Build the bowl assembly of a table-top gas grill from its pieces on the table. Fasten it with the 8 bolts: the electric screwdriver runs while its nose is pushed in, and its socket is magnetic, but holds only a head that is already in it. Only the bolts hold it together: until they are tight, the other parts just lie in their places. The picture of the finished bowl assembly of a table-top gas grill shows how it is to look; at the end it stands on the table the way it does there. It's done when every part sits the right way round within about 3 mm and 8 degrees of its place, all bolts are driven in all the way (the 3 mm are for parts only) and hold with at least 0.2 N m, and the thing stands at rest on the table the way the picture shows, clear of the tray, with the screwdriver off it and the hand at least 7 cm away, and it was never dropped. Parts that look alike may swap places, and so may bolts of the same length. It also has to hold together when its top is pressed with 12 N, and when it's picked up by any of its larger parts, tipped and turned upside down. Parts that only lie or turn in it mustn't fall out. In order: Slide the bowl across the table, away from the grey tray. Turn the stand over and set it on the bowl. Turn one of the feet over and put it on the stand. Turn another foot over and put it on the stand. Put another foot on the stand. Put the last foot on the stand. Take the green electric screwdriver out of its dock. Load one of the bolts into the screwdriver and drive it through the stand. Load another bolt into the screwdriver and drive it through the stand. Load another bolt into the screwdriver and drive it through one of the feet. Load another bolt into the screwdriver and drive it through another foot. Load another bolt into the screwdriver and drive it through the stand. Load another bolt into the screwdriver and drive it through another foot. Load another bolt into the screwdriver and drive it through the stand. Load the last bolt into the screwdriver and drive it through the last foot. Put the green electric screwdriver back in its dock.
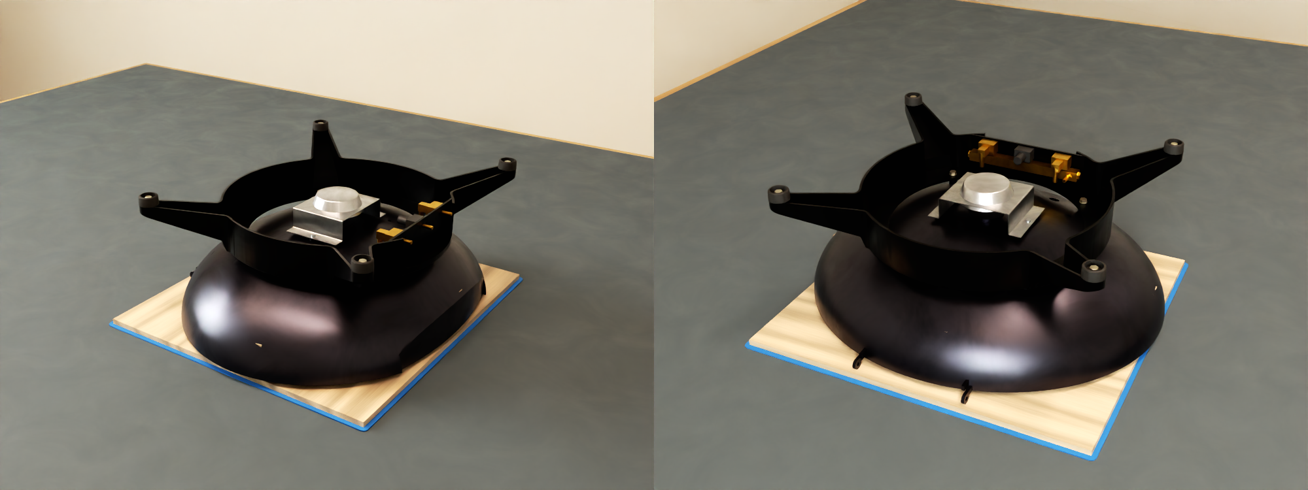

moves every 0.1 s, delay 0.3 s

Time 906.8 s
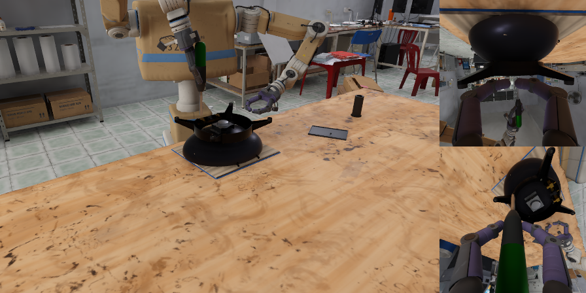C526 R481565498531595497508501600027t500478646i500521646e413494537 L526609544430539440567504425006t500511631i500489631e602548623

R519494534502509496500 L517479498528488507500
R521494535503510496500 L519483499528486507500
R522494535503510496500 L521487499528484506500
R523495534503510496500 L522491499527483506500
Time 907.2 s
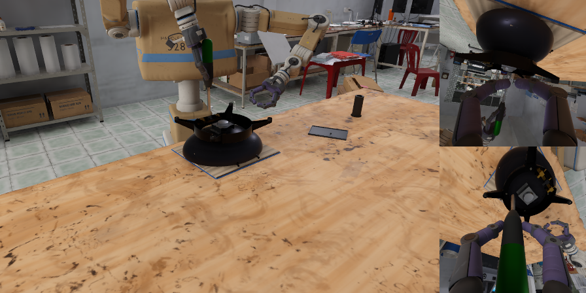C526 R488564508534594495519498598027t500478646i500521646e413494537 L531602543433550444573529438006t500511631i500489631e603542626

R523495535503511496500 L524493499527482506500
R522494534503511496500t500527488 L524494499526481505500
R521493533503510496500 L525496500525480504500e499487489
R520494531503509496500 L526496500524479503500
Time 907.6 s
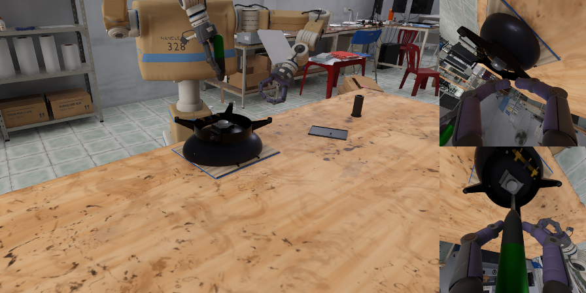C526 R498563521538592493533493594027t500478646i500521646e415493538 L541597543440564452580554473006t500511631i500489631e603536627

R516495527502507497500 L526497501522478502500
R511496521501505498500 L527498501522476502500
R506496513501504498500 L527500501522475502500
R501496506 L526501500521475502500
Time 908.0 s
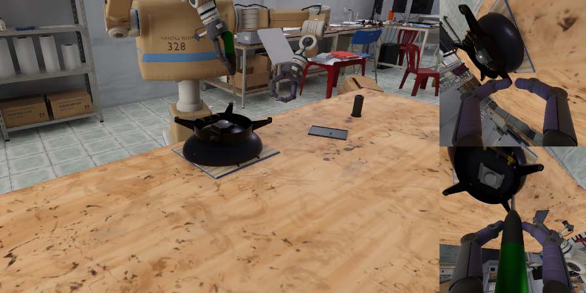C526 R506561532541591491544489589027t500478646i500521646e421493541 L551597543447574459579561510006t500511631i500489631e603532624

R499497502 L525501500519474501500
L526502502518474500500
L525503503517474500500
L526504503516473499500
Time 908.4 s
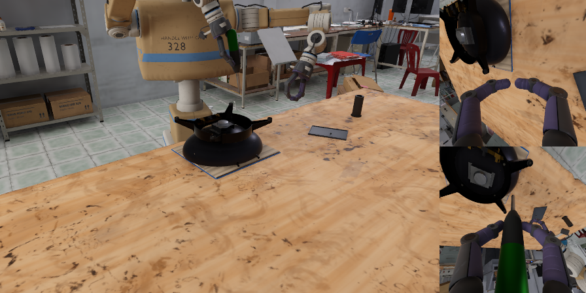C526 R510560538543590490549486586027t500478646i500521646e425493542 L564598543459585468562552558006t500511631i500489631e602529620

L526505502515472499500e496493486
L525505503514472499500
L526505503514470498500
L525506504513470498500
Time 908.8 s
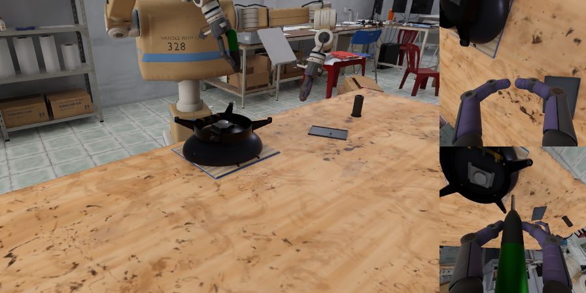C526 R510560538543590490549486586027t500478646i500521646e425493542 L575600544469592475534535587006t500511631i500489631e601527615

L525507504512469497500
L524509505511469497500e495498486
Re502499504 L523510505511469497500
L524511505509469497500e494499486
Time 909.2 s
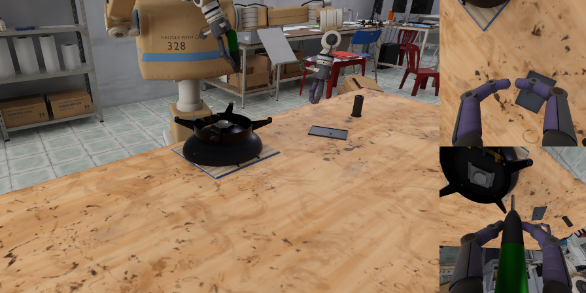C526 R510560538543590490549486586027t500478646i500521646e425493542 L585603545478596481500519598006t500511631i500489631e600526611

L523513507509469496500
R498496501 L521513506507469496500
L519520507507469496500
L518524506506471496500
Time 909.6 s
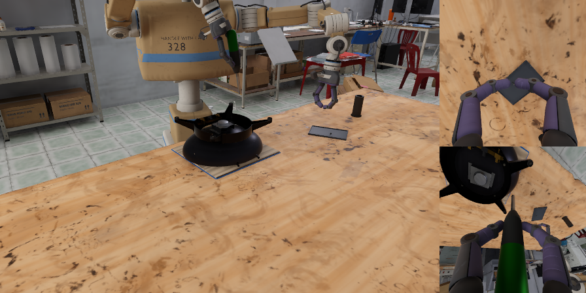C526 R510560538543590490549486586027t500478646i500521646e425492543 L598608547489599490453504588006t500511631i500489631e598526606

L515526506505474496500
L511525506504479496500
L507523505503485497500
L503516503501492498500
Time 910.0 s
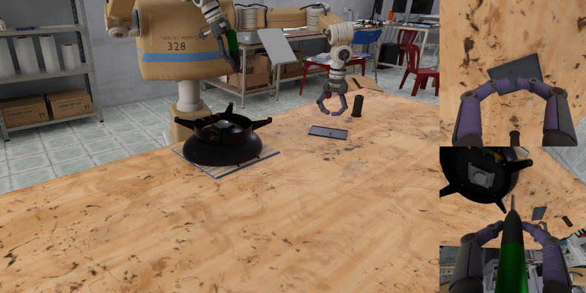C526 R510560538543590490549486586027t500478646i500521646e424492543 L606617549497600497421499562006t500511631i500489631e596529601

L500509501
hold
L498499501
hold
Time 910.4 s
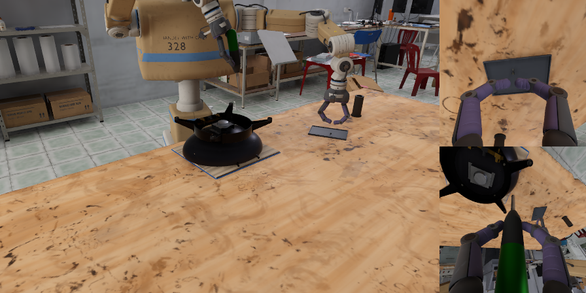C526 R510560538543590490549486586027t500478646i500521646e424492543 L609626551500600500411500546006t500511631i500489631e595535598

hold
hold
hold
hold
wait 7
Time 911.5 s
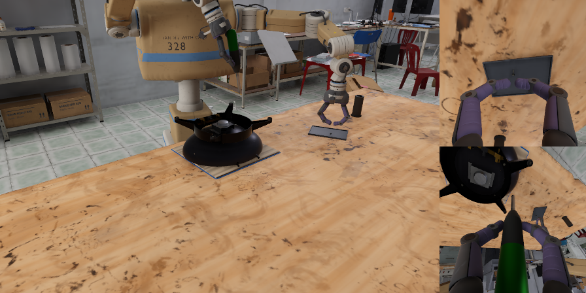C526 R510560538543590490549486586027t500478646i500521646e424492543 L609627551500600500411500546006t500511631i500489631e595535598

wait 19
L499501501
L499506501
L498512501
L498516500
L499516500
L498514501
L498510501
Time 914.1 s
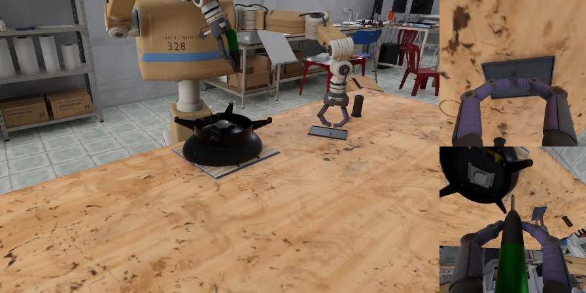C526 R510560538543590490549486586027t500478646i500521646e424492543 L609630551500600500411500546006t500511631i500489631e594537598

L499506501
L499503501
L498502501
L498500501
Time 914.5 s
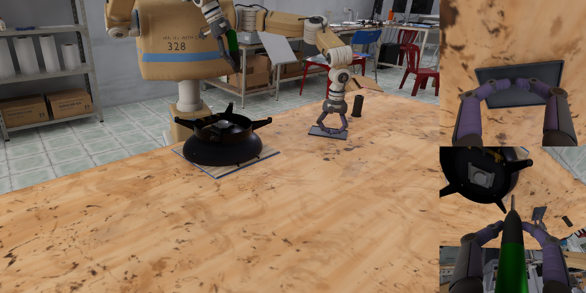C526 R510560538543590490549486586027t500478646i500521646e424492543 L609636550500600500411500546006t500511631i500489631e593541596

hold
hold
hold
Lt500501500
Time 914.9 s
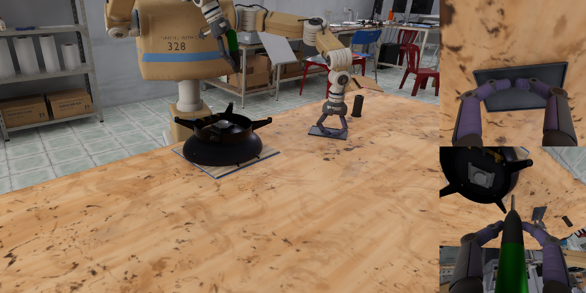C526 R510560538543590490549486586027t500478646i500521646e424492543 L609638550500600500411500546006t500511630i500489631e592542596

hold
hold
Li500500499
hold
hold
Li500500501
Li500500501
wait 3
Lt500499500
hold
Lt500497500i500504500
Lt500495500i500505500
Li500505500
Lt500496500i500504500
Lt500499499i500504498
Lt500498497i500506496
Lt500496497i500508495
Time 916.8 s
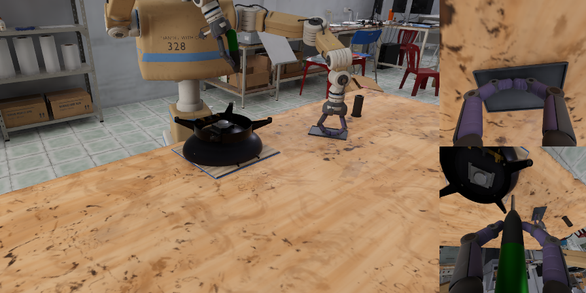C526 R510560538543590490549486586027t500478646i500521646e424492543 L609638550500600500411500546000t500507630i500493631e592542596

Lt500495497
Li500509495
Lt500494497
Lt500494496i500510494
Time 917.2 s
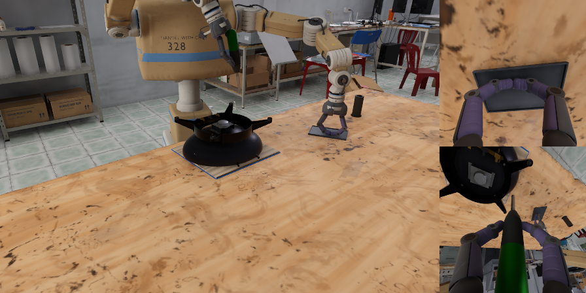C526 R510560538543590490549486586027t500478646i500521646e424492543 L609638550500600500411500546000t500507630i500494631e592542596

Lt500493496i500511493
Li500512493
Lt500493495
L499497501
L499495501i500512492
L498492502
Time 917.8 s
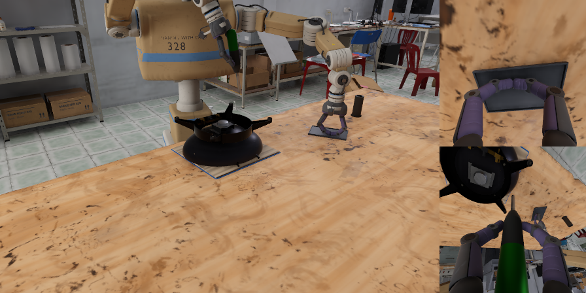C526 R510560538543590490549486586027t500478646i500521646e424492543 L609638550500600500411500546000t500507630i500494631e592542596

L497488502500501500500
L495483500499505501500e502489501
L490480497498510502500
L485479494496517503500
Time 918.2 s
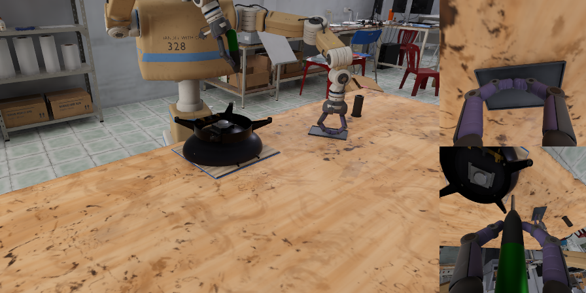C526 R510560538543590490549486586027t500478646i500521646e424492543 L609636550500600500411500546000t500507630i500494631e593541596

R498497501499500500500 L481480492494522504500
L479484491493526505500
L477488491492529505500
L474490490491530505500
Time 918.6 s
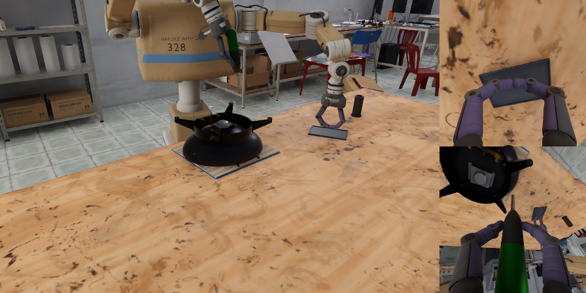C526 R510560538543590490549486586027t500478646i500521646e424492543 L605629548497600496421500561000t500507630i500494631e595536598

L473491490490531505500
L472492491489531505500e501496503
L471492492488531504500
L470492492487531504500
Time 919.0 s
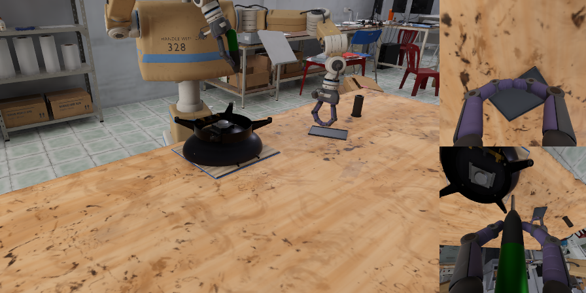C526 R510560538543590490549487586027t500478646i500521646e424492543 L597625544488599489447504585000t500507630i500494631e596534602

L471493493486530503500
L471493494485529503500
L470492495484529503500
L470492495484529503500
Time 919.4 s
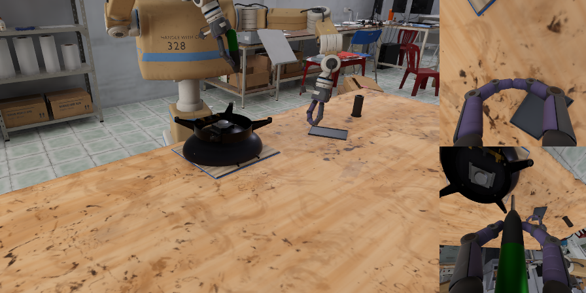C526 R510560538543590490549487586027t500478646i500521646e425492543 L584622540474595480492519598000t500507630i500494631e597533604

L470491495483528502500
L469492495482528501500
L469491496481527501500
L470492497480526501500e501502503
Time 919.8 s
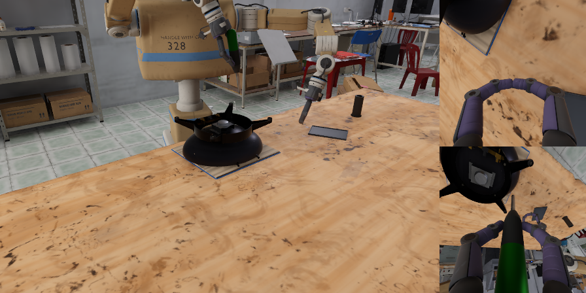C526 R510560538543590490549487586027t500478646i500521646e425492543 L573620537463589474526537589000t500507630i500494631e599534607

L470492499479525501500
L470491501479524501500
R499496501500500500500 L470490501477524501500
L471492501477522500500
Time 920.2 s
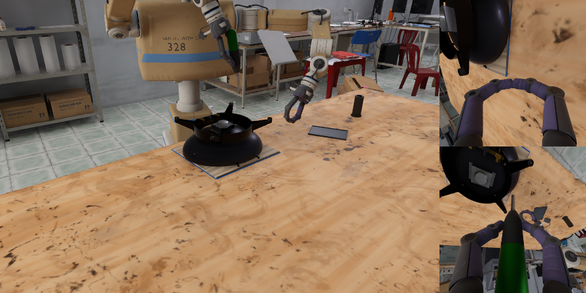C526 R510561538542590490549487586027t500478646i500521646e424492543 L559617535449579467557560556000t500507630i500494631e599535609

L472492501476521500500
L473491502476520500500
L473491503475520500500t500493496
L474492503474519499500
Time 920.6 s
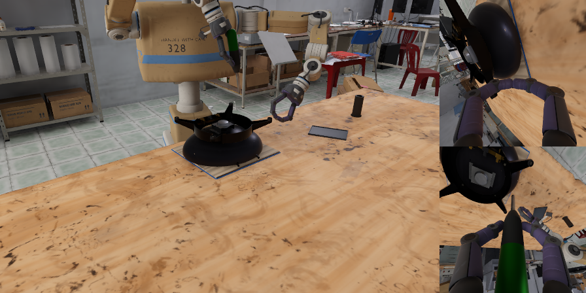C526 R510560538542590490549487586027t500478646i500521646e425493544 L547613535437568463569571513000t500507630i500494631e600537611

L474493504473518499500e498508499
L475492505473516499500
L477492505472515499500
L478494506472514499500
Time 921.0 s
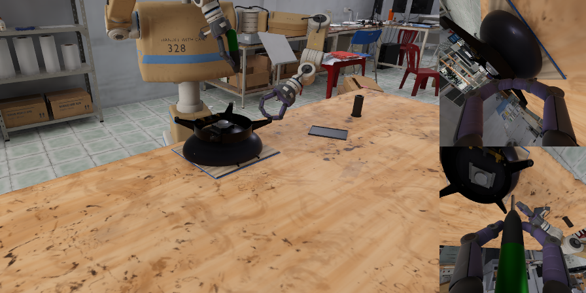C526 R510560538542590490549487586027t500478646i500521646e425493544 L536610536426555460567567468000t500507630i500494631e600540612

L478493506471513499500
L479494507470511499500
L480495508470510499500e497513496
L482496507472508499500t500494496i500510493
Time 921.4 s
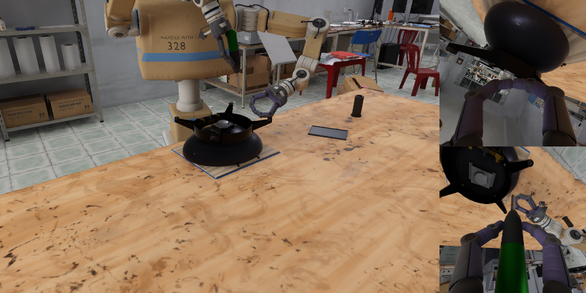C526 R510560538542590490549487586027t500478646i500521646e425492543 L528607537419541458558550436000t500507630i500494631e600544612

L485495505476507499500t500497498i500507496
L489492504482504499500i500505497
L492491503488503500500
L495490501494501500500
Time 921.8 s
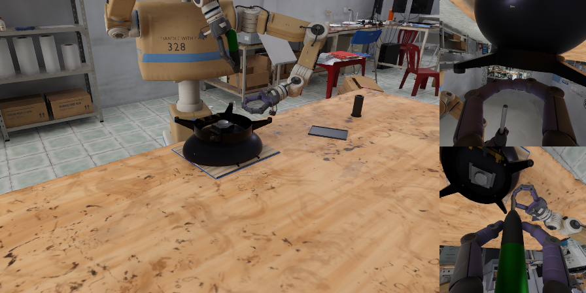C526 R510561538542590490549487586027t500478646i500521646e425492543 L520605540413525457548517414000t500507630i500494631e599549611

L497492500i500506497
Li500507496
Lt500496497
Lt500495497i500508495
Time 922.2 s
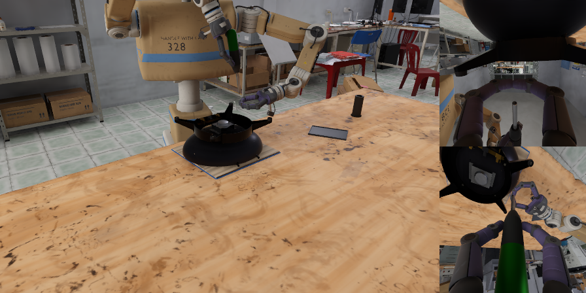C526 R510560538542590490549487586027t500478646i500521646e425492543 L517602541411518457544501410000t500507630i500494631e598551610

Li500509494
Lt500494496i500510494
Li500510493
Lt500493496i500511493
Lt500493495
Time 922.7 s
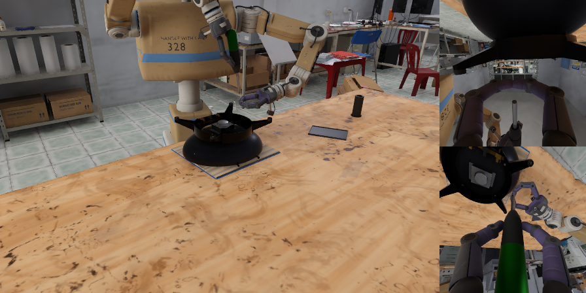C526 R510560538542590490549487586027t500478646i500521646e425492543 L517601541411517457544501410000t500507630i500494631e598551611

hold
Lt500496497i500507495
Lt500498498i500505497
hold
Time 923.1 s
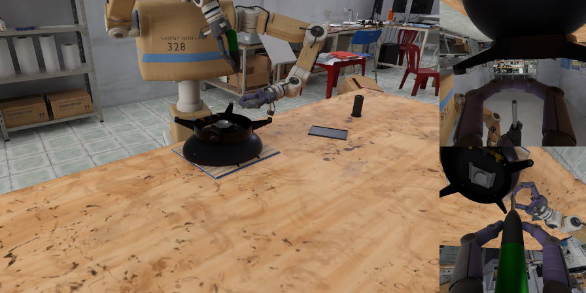C526 R510560538542590490549487586027t500478646i500521646e425492543 L517602541411517457544501410000t500507630i500494631e598551611

Lt500497498
hold
hold
hold
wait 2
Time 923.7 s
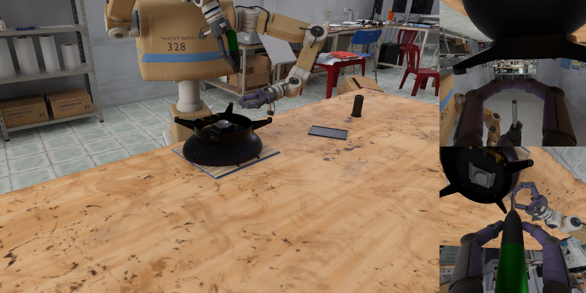C526 R510560538542590490549487586027t500478646i500521646e425492543 L517602541411517457544501410000t500507630i500495630e598551611

R498499502
R499503502
R501508503
R502511503
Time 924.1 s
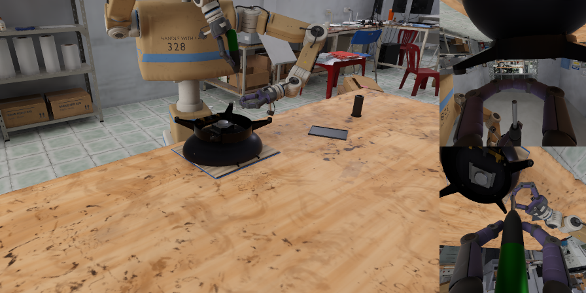C526 R510560538542590490549487586027t500478646i500521646e425492543 L517601541411517457544501410000t500507630i500495630e598551611

R501512503
R500510502
R499507502
R499505502
